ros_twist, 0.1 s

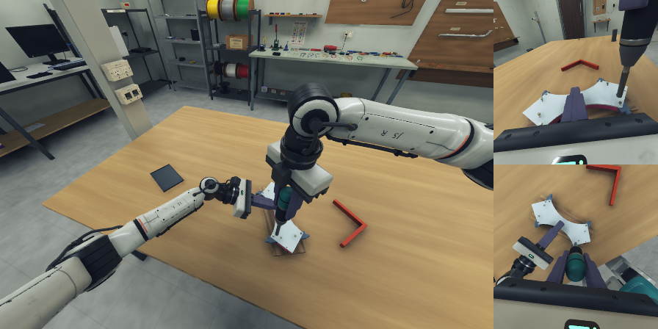R 377 -95 210, 0 -1 -100, -86 -50 1, 36. L 471 -118 60, -3 -93 -36, -100 3 0, 0. Base. Head 0 44. Camera 152 0 577, 72 0 -69, 0 -100 0

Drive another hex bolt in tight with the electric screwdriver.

right_twist: {linear: {x: -0.009, y: 0.011, z: 0.000}, angular: {x: 0.00, y: 0.00, z: 0.00}}
right_gripper: {position: 0.000}
left_twist: {linear: {x: 0.003, y: -0.004, z: 0.010}, angular: {x: 0.00, y: 0.00, z: 0.00}}
left_gripper: {position: 0.000}
cmd_vel: {linear: {x: 0.000, y: 0.000}, angular: {z: 0.00}}
head: {pan: 0.00, tilt: 0.00}
